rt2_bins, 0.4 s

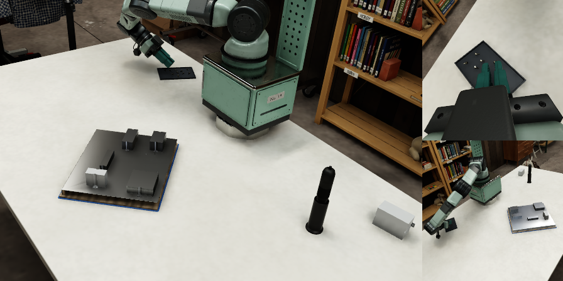R 7 -451 813, -41 71 -57, 86 51 0, 10. Camera 1040 1033 1687, -54 -62 -57, -78 62 7

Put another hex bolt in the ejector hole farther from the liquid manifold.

0 128 128 127 128 128 128 227
